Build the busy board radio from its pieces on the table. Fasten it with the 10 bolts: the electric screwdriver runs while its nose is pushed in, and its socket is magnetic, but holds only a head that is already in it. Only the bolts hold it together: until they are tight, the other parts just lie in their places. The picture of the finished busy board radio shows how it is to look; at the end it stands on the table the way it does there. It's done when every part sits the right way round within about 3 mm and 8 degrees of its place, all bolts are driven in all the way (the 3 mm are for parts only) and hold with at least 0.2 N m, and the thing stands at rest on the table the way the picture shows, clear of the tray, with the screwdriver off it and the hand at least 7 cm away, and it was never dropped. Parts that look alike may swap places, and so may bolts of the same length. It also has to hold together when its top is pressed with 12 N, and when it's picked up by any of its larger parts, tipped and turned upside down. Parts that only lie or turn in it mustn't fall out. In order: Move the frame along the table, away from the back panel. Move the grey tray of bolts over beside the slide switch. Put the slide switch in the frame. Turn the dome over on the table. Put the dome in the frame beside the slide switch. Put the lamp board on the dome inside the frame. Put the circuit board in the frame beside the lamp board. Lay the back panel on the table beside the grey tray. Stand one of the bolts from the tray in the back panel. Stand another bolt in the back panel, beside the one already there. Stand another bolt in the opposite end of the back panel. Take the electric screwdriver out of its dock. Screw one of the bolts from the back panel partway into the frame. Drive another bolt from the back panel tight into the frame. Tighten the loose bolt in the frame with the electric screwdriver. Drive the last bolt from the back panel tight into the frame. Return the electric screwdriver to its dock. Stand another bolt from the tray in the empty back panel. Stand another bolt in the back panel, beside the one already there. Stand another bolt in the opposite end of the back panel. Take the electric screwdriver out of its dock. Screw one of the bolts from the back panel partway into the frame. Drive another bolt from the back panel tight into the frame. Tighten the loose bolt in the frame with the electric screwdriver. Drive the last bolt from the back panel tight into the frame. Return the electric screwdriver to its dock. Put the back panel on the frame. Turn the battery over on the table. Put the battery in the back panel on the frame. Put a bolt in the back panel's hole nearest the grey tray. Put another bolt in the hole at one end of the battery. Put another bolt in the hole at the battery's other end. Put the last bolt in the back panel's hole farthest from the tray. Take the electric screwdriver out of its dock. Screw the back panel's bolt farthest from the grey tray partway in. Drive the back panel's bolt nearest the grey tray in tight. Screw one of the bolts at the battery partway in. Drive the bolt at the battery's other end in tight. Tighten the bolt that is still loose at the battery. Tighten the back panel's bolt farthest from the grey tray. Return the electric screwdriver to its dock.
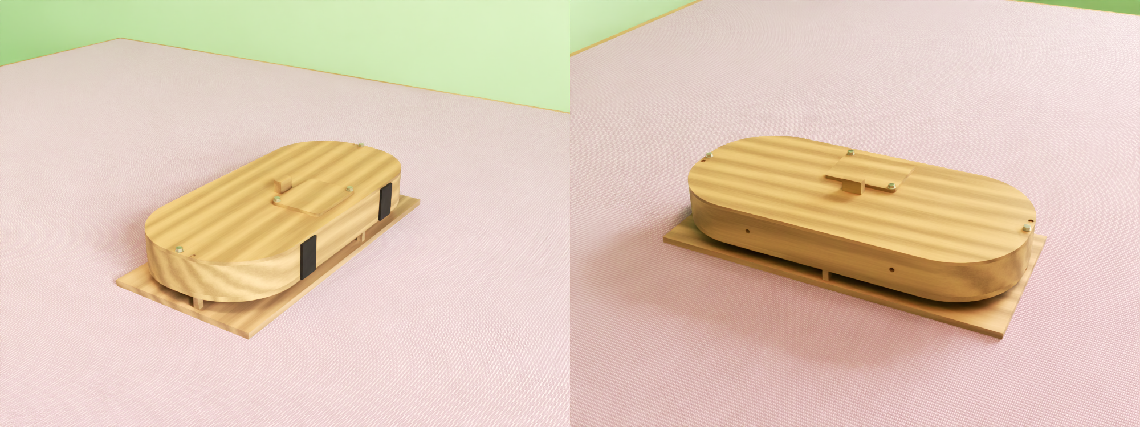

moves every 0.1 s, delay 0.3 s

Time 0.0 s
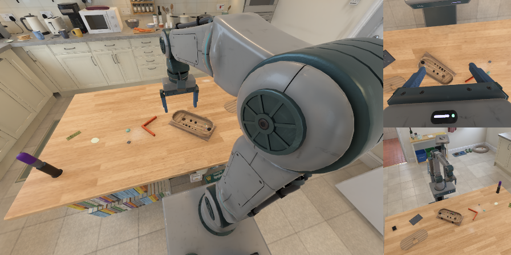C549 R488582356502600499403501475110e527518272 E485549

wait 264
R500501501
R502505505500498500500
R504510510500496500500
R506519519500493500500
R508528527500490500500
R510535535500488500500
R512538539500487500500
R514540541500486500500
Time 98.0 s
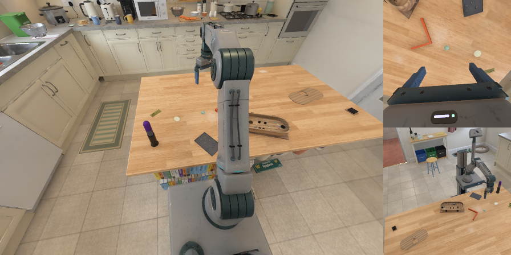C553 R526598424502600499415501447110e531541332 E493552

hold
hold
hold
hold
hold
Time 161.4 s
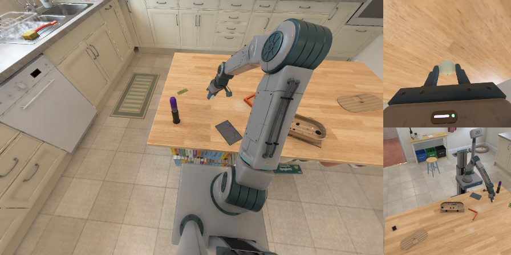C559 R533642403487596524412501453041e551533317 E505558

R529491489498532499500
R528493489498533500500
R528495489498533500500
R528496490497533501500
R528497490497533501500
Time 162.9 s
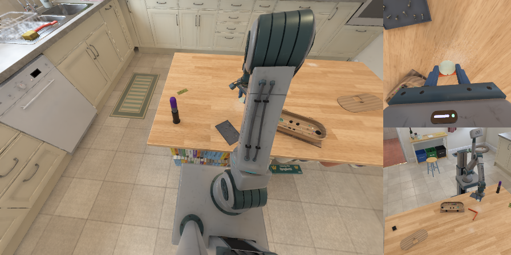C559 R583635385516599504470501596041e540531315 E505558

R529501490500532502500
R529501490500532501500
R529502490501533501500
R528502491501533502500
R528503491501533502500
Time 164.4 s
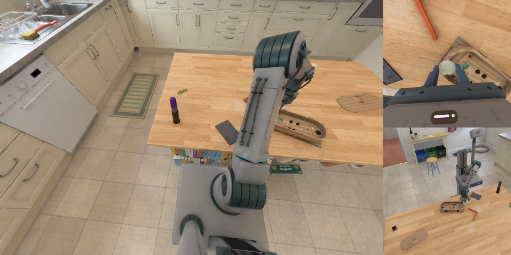C559 R622641364500600494599501516041e555545330 E505558

R521507492502524499500
R514506495501517499500
R509504496501511499500
R505502498500506500500
hold
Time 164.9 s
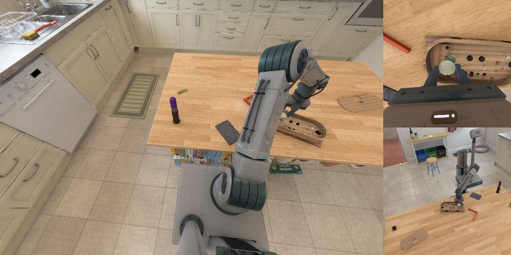C559 R634646359499600499592501461041e564553334 E505558

hold
hold
hold
hold
hold
hold
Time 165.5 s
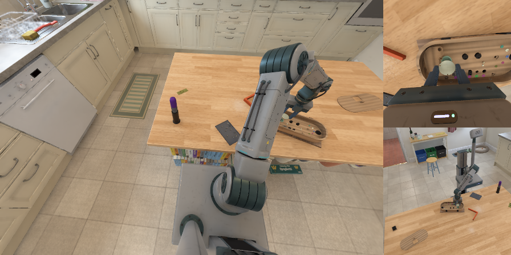C559 R635647359499600499589501454041e565553335 E505558

R500500500501501500500
R500501501502501502500
R499505501504501504500
R500512501504501505500
R500516501504501504500
R500517501
R500513500501500501500
R500509500
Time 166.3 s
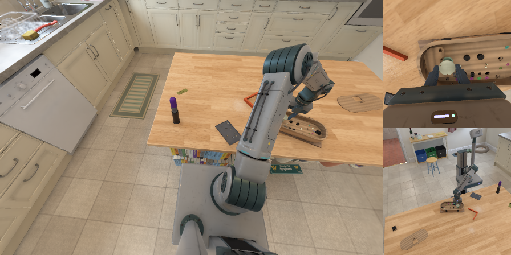C559 R635649359494600503588507453041e568554334 E505558

R501505500
R500503500
hold
hold
hold
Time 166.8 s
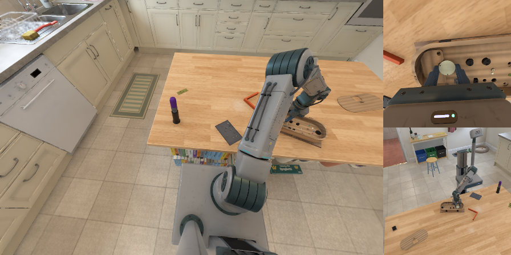C559 R636655359492600505588510453041e571557335 E505558

hold
hold
hold
R500500500500500500508
hold
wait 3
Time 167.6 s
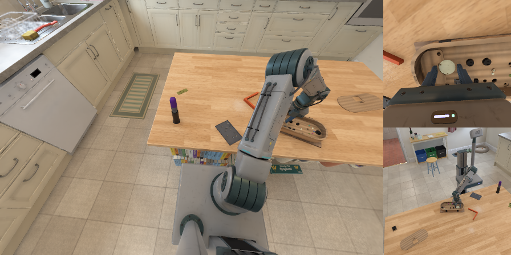C559 R635656359492600505588510453049e571557335 E505558

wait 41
R500498500
R500493500
R499486500
R494476502500496500500
R486468506500491500500
R470471513499482500500
R457481519498474500500e469485497
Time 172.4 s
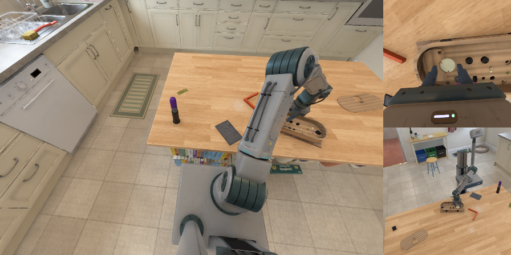C559 R635650359492600505588510454049e569554333 E505558

R449488523498469499500
R448491524498468499540
R448492522498467499540
R448493522498467500540
R448494522498468499531
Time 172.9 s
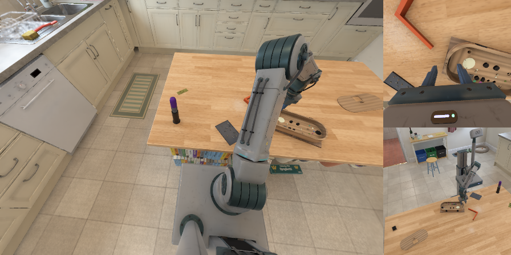C559 R618640367492600500599508491049e558547331 E505558

R449495521499468499500
R449496522499467499500
R450496522499468499500
R449498522499468498500
R449501521499468498500
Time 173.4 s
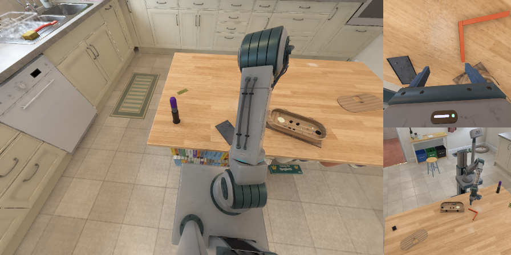C559 R594637379496600493588507548089e543542329 E505558

R449502522500467499500
R450502523500468499500
R450501523500468499500
R449501523500467498500
R449500522501467498500
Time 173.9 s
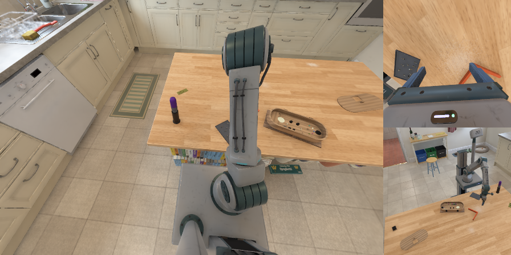C559 R569637392504600492547506588110e532541327 E505558

R449499522501467498500
R449499522501468499500
R449500522501468499500
R450501523502467499500
R450502523502467499500
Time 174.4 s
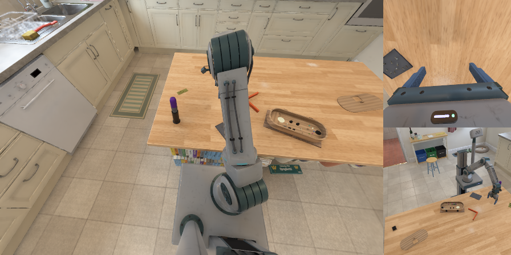C559 R541637407511599497484504599110e521545329 E505558

R450505523502468499500
R449506523502468500500
R449507523502467500500
R449507522502467500500
R450506522502468500500
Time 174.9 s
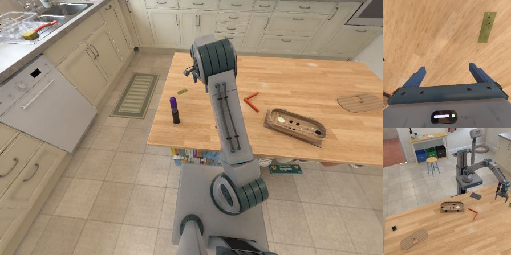C559 R514638421512599507432503574110e515551332 E505558

R452506521502470500500
R464511517502476501500
R476517512501484501500
R489516507501492501500
R496513503501497500500
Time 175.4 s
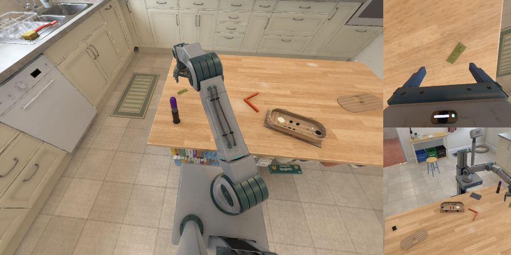C559 R488642433506599515404501528110e509563339 E505558

R499507500
hold
hold
hold
hold
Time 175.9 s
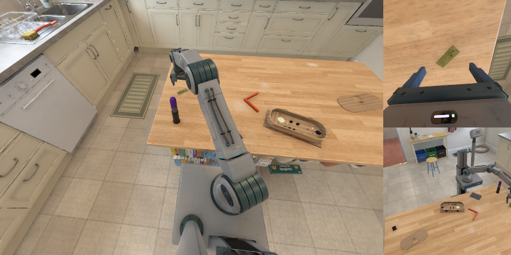C559 R484648434504599516402501521110e508568341 E505558

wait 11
R500500500500499500497
R500501501500497500508
R500503501500493500497
R500506501500487500500
R500509500500481500500
R500510501499475500497
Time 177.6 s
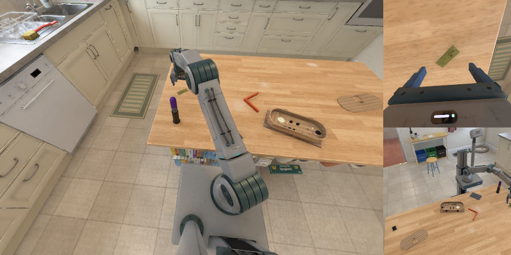C559 R484648435504599516401501516106e509568341 E505558

R499511501499472500500
R499512502500472500497
R499511501500474500500
R500510501500478500500
R500508501500483501500
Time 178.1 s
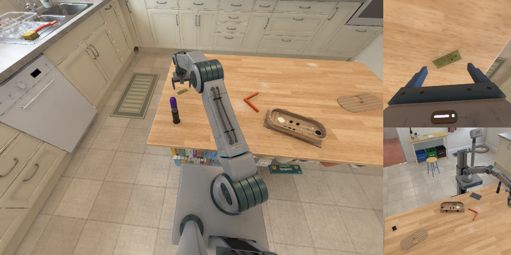C559 R482653435497599516403501474098e514570344 E505558

R499509500500488501500
R499511500500493500500
R499511500
R500509501
R501504500500500500500
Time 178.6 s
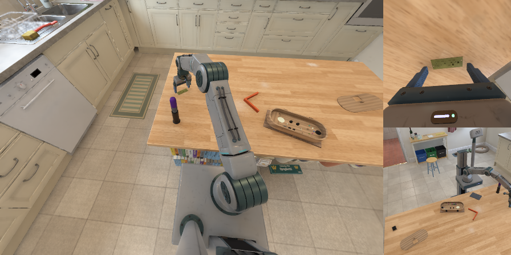C559 R480659435492599514415501448098e518573347 E505558

R501502500500500500497
R500500500500500500508
R500500500500500500497
hold
R501500499500500500497
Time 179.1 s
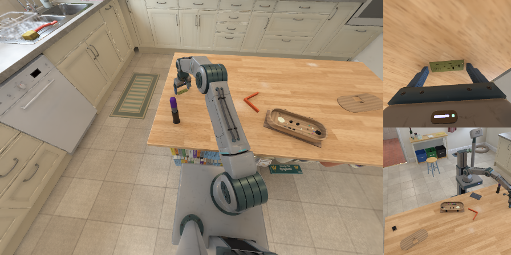C559 R480661436493599514415501448096e518574347 E505558

hold
R500500500500500500497
R500500500
R500500500500500500497
hold
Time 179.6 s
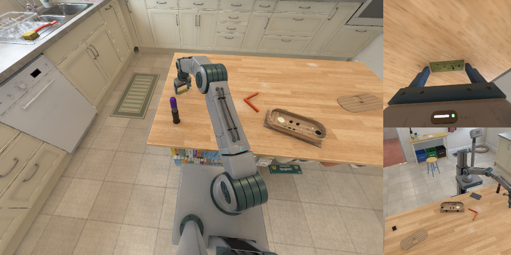C559 R481661435492599514415501448086e518574347 E505558

R500500500500500500497
hold
hold
R500500500500500500496
R500500500500500500508
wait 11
R500498500
R500492500
R502484498500501500500
R510474495500502500500
R522469490500504500500
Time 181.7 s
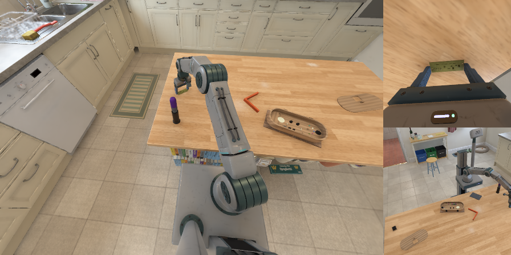C559 R480661435492599514415501448083e518574347 E505558

R536471484500506500500
R545477479499507500500
R549481477499508500500
R550483476499508500500
R549484476500509500500
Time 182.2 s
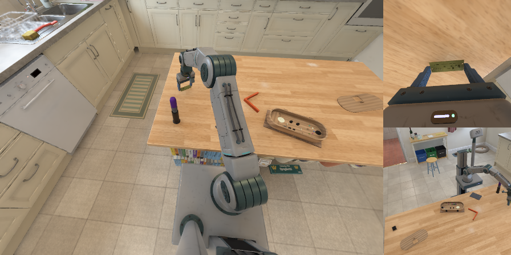C559 R489649432493599515412501452083e523562342 E505558

R549485477500509500500
R549486477499509500500
R551488477499509500500
R553491476499509499500
R553493477500509500500
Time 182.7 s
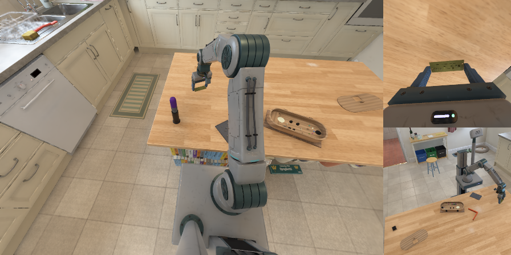C559 R517639419495599516405501467083e537542329 E505558

R553495478500509500500
R553497479500509500500
R553498479499509500500
R553499478499509500500
R554499478500508500500
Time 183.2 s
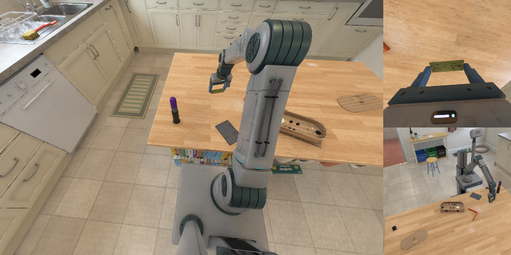C559 R542635408498599516402501481083e546535320 E505558

R554500478500509499500
R553500478500509499500
R552500478499509500500
R551500479500509500500
R552500478500509500500
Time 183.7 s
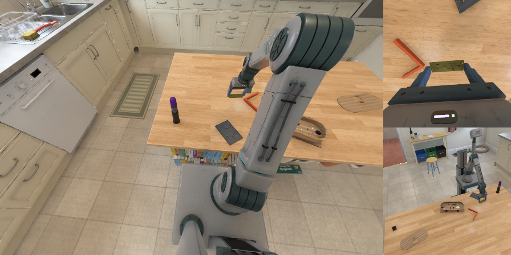C559 R570635397500599516400501497083e555531313 E505558

R552501476500509500500
R553502475500509500500
R552505475500509499500
R551506475500509499500
R550508474500509500500
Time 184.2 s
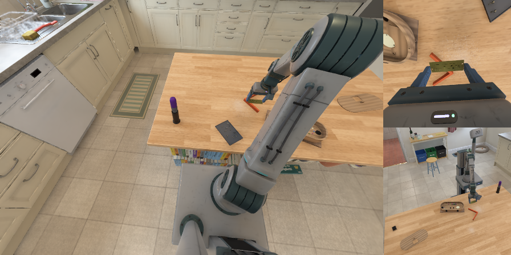C559 R601635385503599515401500515083e566530307 E505558

R549509473500509500500
R550510472500509500500
R549511472500509500500
R548512473500509500500
R545511475500508499500
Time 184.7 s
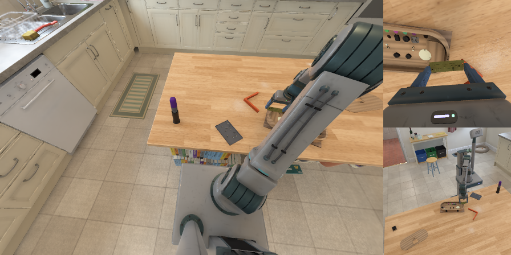C559 R627639371505599515405501530083e577533305 E505558

R538509478500507499500
R530507482500506500500
R521505488500504500500
R512504493
R505502497
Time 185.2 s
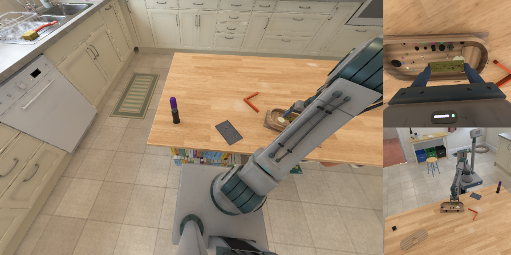C559 R650645358508599514410501544083e588539303 E505558

R501500499
hold
hold
hold
hold
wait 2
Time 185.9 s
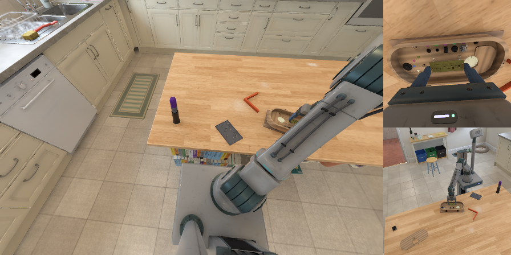C559 R655646355508599513411501546083e590540303 E505558

hold
R500504500500501501500
R500511500
R501517500500501501500
R501520500
R501516500
R500511499
R500505499
hold
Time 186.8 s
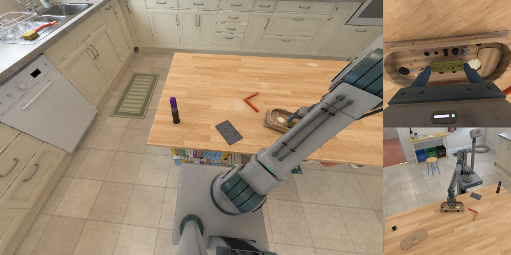C559 R655653355507599513412500547083e594544305 E505558

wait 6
R499500500
hold
hold
hold
hold
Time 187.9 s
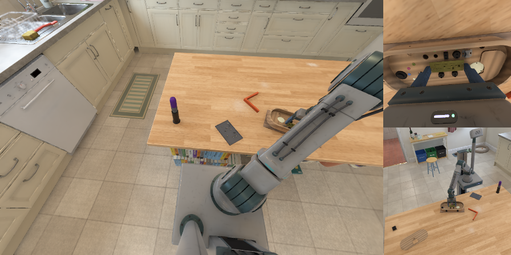C559 R655655355507599513412500547083e594544305 E505558

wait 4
R499500500500500500514
R499500500500500500507
hold
hold
hold
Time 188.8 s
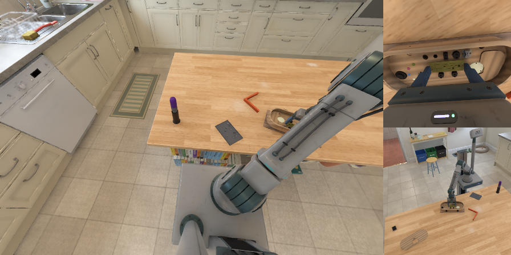C559 R655655355507599513412500547083e594544305 E505558

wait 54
R500499500
R501494500
R500486499
R497474495499500500500
R492466489498500501500
R482466477496500502500
R472473465495500503500
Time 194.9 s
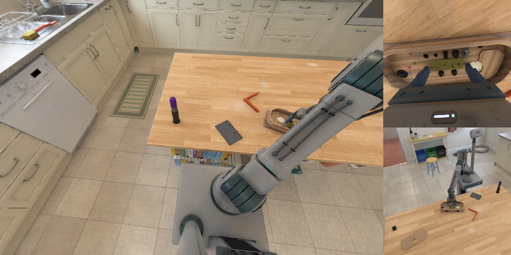C559 R655651355507599513412500547090e591541303 E505558

R466479460493500503500
R465483460493500503490
R468488465494500503500
R474491471495500502500
R482495480496500502500
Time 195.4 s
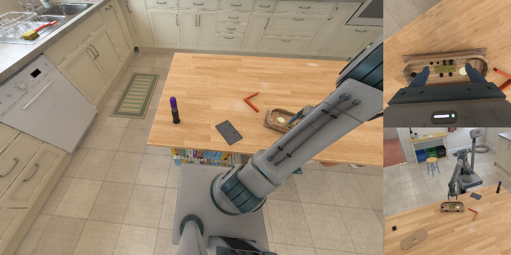C559 R645638342504600506412501547090e581531296 E505558

R489496488497500502500
R495498494
R499499498499500500500
hold
hold
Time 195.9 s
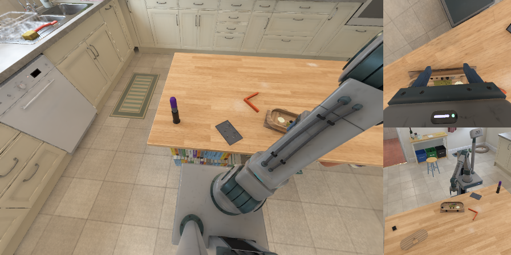C559 R633633329500600498412501547080e571524289 E505558

hold
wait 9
B499500502
R497500503500499500500 B496500511
R493500508500497500500 B491500526
R486500515500495500500 B485499543
